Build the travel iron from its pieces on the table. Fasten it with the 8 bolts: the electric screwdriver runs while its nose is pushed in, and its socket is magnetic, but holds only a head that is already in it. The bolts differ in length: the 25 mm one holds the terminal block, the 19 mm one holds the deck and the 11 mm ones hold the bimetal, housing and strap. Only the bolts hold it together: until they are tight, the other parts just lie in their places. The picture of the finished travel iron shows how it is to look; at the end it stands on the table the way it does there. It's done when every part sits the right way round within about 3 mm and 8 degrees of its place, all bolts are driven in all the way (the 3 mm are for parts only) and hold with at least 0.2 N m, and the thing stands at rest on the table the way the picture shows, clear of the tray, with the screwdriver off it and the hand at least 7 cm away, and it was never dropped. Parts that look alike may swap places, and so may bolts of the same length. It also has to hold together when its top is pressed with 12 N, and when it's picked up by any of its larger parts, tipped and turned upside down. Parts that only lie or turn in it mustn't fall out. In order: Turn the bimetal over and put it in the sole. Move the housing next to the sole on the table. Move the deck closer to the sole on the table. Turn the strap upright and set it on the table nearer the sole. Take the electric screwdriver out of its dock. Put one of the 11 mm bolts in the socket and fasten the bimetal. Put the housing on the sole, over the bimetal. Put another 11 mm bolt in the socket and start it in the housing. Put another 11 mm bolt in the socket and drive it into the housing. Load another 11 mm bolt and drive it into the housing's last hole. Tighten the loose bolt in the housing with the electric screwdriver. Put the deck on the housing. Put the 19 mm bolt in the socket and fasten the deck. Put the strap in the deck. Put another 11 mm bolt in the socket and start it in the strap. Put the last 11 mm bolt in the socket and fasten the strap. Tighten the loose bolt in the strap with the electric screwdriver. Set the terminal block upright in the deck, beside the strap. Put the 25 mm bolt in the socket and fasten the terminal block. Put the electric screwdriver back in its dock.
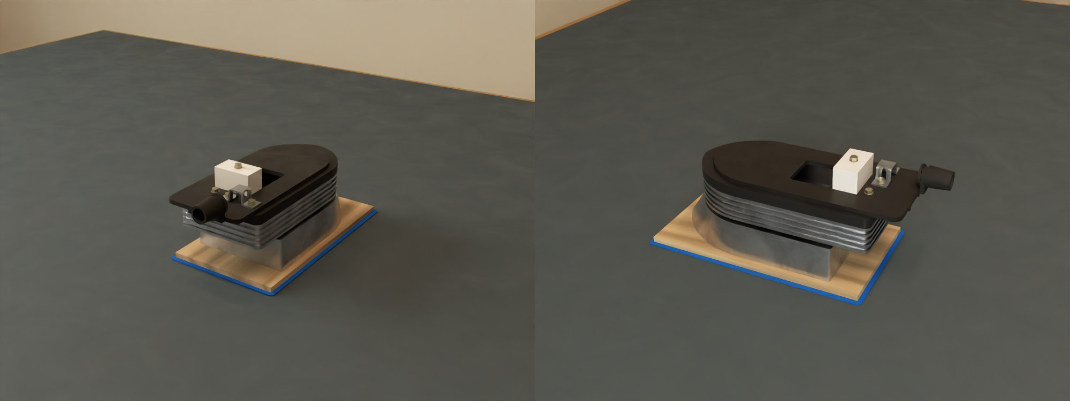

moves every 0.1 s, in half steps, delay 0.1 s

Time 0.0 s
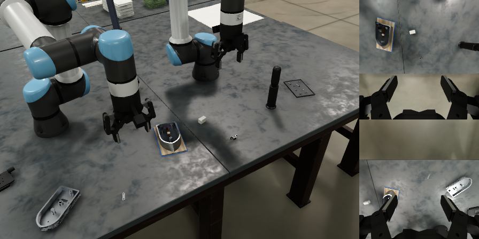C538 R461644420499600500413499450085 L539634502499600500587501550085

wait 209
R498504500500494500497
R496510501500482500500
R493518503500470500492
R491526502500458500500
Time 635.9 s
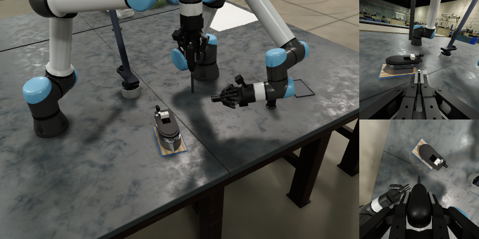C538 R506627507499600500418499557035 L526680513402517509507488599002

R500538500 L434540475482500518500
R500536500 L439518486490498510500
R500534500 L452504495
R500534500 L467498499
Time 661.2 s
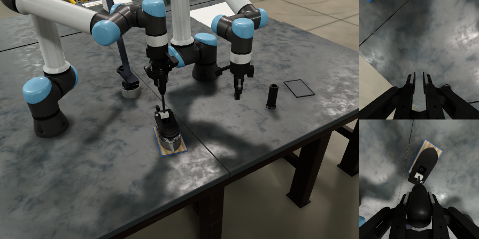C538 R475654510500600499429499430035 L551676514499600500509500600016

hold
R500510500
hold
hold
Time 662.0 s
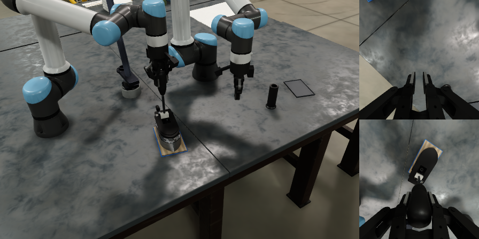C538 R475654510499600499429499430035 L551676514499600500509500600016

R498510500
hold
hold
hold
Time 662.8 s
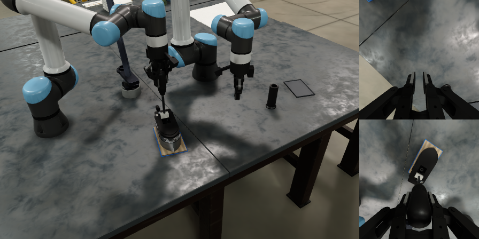C538 R475654510500600499429499430035 L551676514499600500509500600016

hold
R500510500
hold
hold
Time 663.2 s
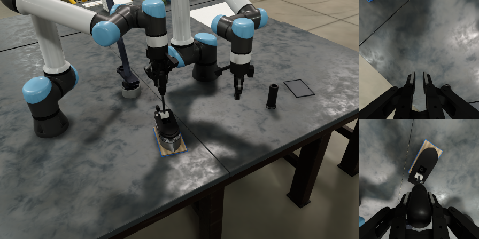C538 R475654510500600499429499430035 L551676514499600500509500600016

hold
hold
hold
hold
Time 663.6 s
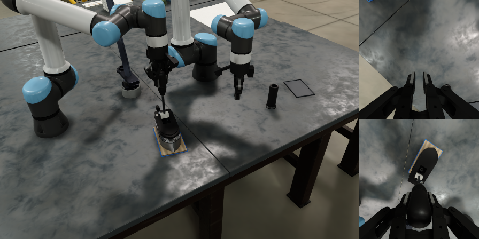C538 R475654510500600499429499430035 L551676514499600500509500600016

hold
hold
hold
R500510500
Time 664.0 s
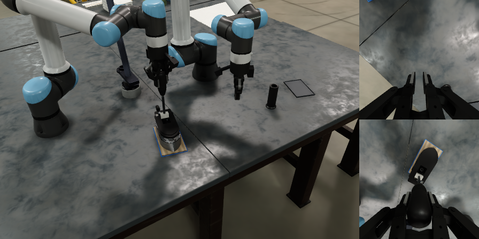C538 R475654510500600499429499430035 L551676514499600500509500600016

hold
hold
R498508500
hold
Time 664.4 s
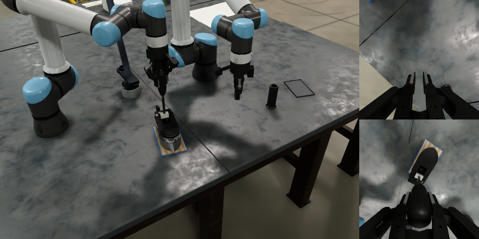C538 R475655510500600499429499429035 L551676514499600500509500600016

R500508500500500500500
R500510500
hold
R500508500
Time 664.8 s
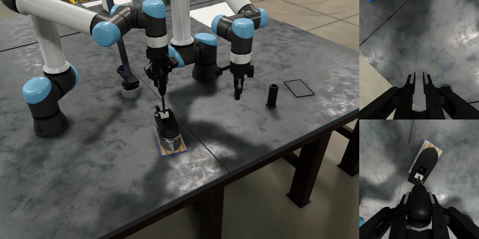C538 R475655510500600499429499429035 L551676514499600500509500600016

hold
hold
R500510500
hold
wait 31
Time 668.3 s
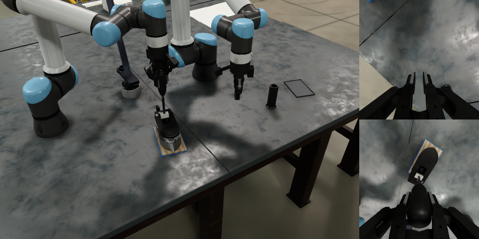C538 R475655510499600499429499429035 L551676514499600500509500600016

hold
hold
hold
hold
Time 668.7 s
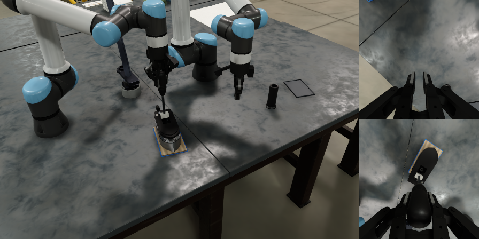C538 R475655510499600499429499429035 L551676514499600500509500600016

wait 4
R498504500 L496498499501500506503
R498494500 L490496500500500516500
R500484500 L484494500502500529504
R500478500 L477490501505500542500
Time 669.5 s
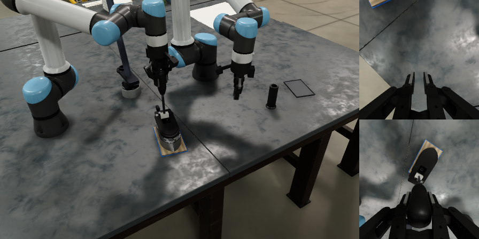C538 R475653510500600499429499429035 L549675514488599500509501600024

R504466499500504500500 L473486500505500550506
R513458499500510500500 L469484499506500557500
R524468501500522500500 L468482497505500561507
R539494507500536500500 L470482497505500561500
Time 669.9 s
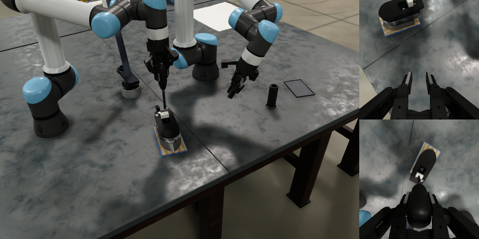C538 R478646510500600499423499436035 L543671514450587504509501600036

R553518510500548500500 L470482497506500563505
R559526509500552500500 L470482495506500563500
R562524508500552500500 L470480495506500563507
R560522507500552498500 L468480497506500563500
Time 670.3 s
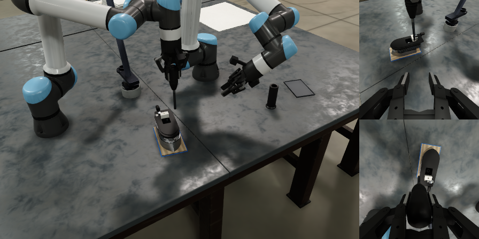C538 R490651512498600498405498470035 L536667513417556507508501600048

R554522508500548498500 L469480499504500562505
R548520507500542498500 L469480499504500562500
R538518504500534498500 L467484501506500557503
R528512504500524498500 L457488501505500544500
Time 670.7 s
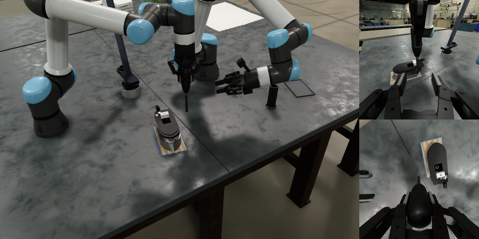C538 R500655513499600499400499499035 L530664513402521507508501600056

R516506502500514500500 L452492502502500529500
R506500499500506500500 L456498503
L469502503
R500498500 L483502502
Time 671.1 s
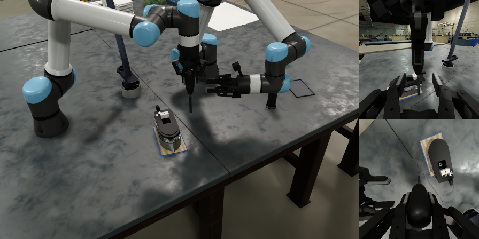C538 R503657514499600499400499509035 L520663513400504508508501600056

hold
hold
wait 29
L496500499
L482500498
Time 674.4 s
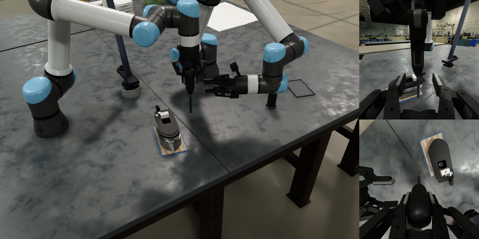C538 R503657514499600499400499508035 L519663513400504508508501600056

L468500497
L460500497
L459502499502500500500
L460502503
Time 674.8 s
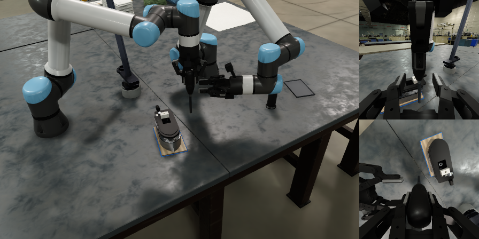C538 R503657514499600499400499508035 L513663513400504508508501600056

L460500505500500500500
L466500505
L475502503
L487502501
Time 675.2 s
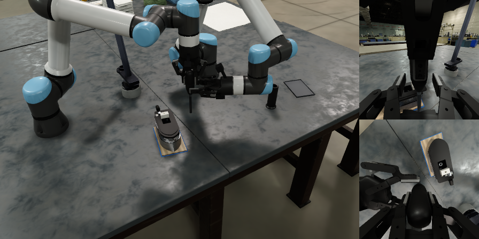C538 R503657514499600499400499508035 L504663513400503508508500600056

hold
hold
L500500500500500500460
L500500500500500500460
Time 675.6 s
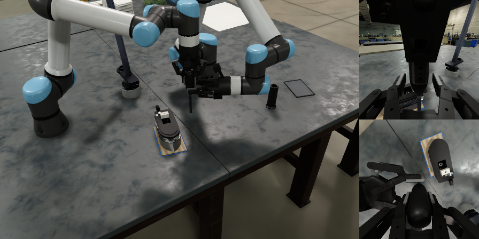C538 R503657514499600499400499508035 L503663514400503508508500600056

L500500500500500500460
L500500500500500500490
L500500502500500500490
L500500502500500500490
hold
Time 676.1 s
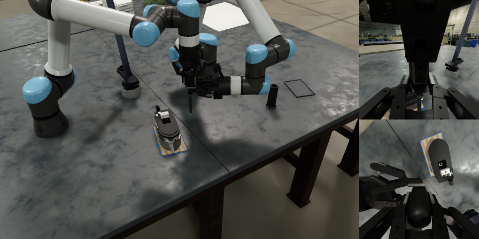C538 R503657514498600499400499508035 L503663514400503508508500600035

hold
hold
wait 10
R500500500500502500521
hold
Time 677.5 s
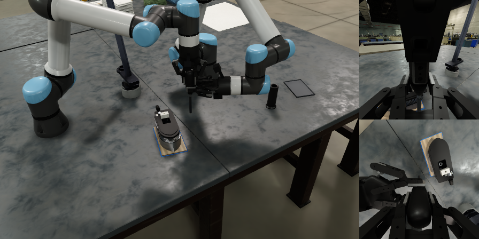C538 R503657514499600499400499508035 L503663514400503508508500600035

R500500500500500500500
hold
hold
hold
R500496500
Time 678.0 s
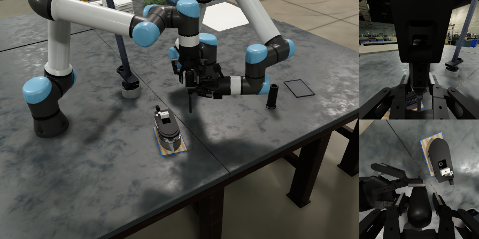C538 R503657514499600499400499509056 L503663514400503508508500600035

R500480502
R502460502
R501444504
R500436502
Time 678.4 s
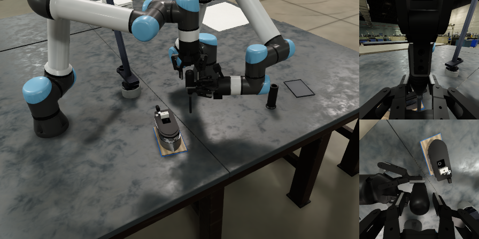C538 R503650514499600499400499509056 L503663514400503508508500600035

R491434494
R481442483
R463476463
R445514445 L504498501
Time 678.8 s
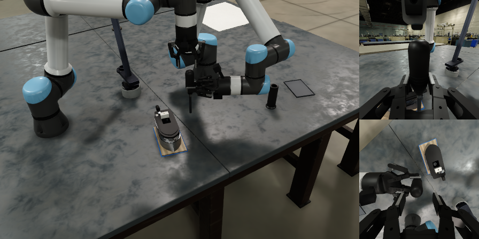C538 R500637512500600499400500509056 L503663514400503508508500600035

R436534439 L518492504
R438534439 L537488510
R436536437 L556484517
R435536434 L571482522
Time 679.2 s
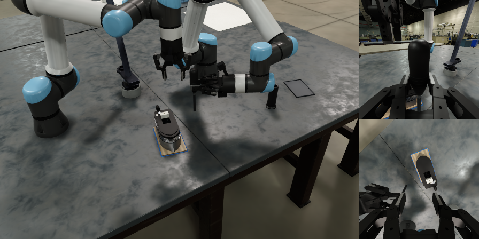C538 R487644498499600500400499509056 L509662516400504508508500600035

R435536434 L582480527
R435536434 L587480532
R433534434 L589480534
R435534434 L591476533
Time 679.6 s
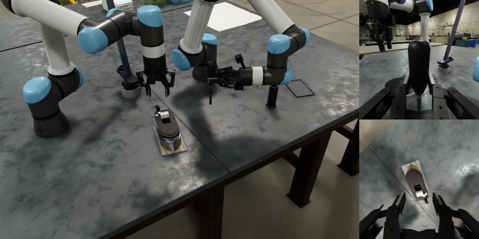C538 R472652483499600500400499509056 L527658522400504507507500600035

R434534438 L591476533
R433532442 L589476534
R435532442 L590478530
R436534439 L590478526
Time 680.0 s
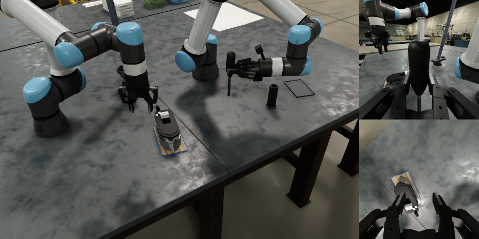C538 R457660470499600500400499509056 L547652529400504507507500600035

R436538439 L588480526
R436536439 L588480528
R436538439500500500500 L590480526
R439538441 L592480527
